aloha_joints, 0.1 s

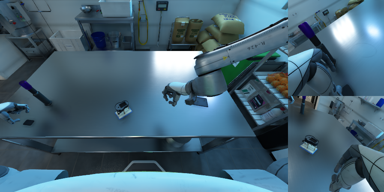R joints 109 66 -119 134 -137 30 -96, 449 -127 202, -4 10 -99, 80 61 3, 0, tips 18 39 122, 19 62 124, 6 47 80, -11 43 72. L joints 26 94 -88 63 17 46 73, 431 736 69, 0 -15 -99, -95 30 -4, 26, tips 15 -22 122, 17 -80 124, 7 -47 80, -11 -43 71. Torso joints 729. Base. Head 0 52. Camera 129 2 660, 61 0 -79, 0 -100 0
[0.454, 1.635, -1.544, 1.101, 0.295, 0.806, 1.279, 0.25, 0.015, -0.022, 0.122, 0.017, -0.080, 0.124, 0.007, -0.047, 0.080, -0.011, -0.043, 0.071, 1.900, 1.145, -2.076, 2.343, -2.396, 0.527, -1.669, 0.00, 0.018, 0.039, 0.122, 0.019, 0.062, 0.124, 0.006, 0.047, 0.080, -0.011, 0.043, 0.072, 0.729, 0.000, 0.000, 0.000, 0.000, 0.908]

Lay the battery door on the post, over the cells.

[0.429, 1.595, -1.554, 0.990, 0.358, 0.805, 1.348, 0.25, 0.015, -0.021, 0.122, 0.017, -0.080, 0.123, 0.007, -0.047, 0.080, -0.011, -0.043, 0.071, 1.900, 1.145, -2.077, 2.343, -2.395, 0.527, -1.670, 0.00, 0.018, 0.040, 0.122, 0.019, 0.062, 0.124, 0.006, 0.047, 0.080, -0.011, 0.043, 0.072, 0.729, 0.000, 0.000, 0.000, 0.000, 0.908]
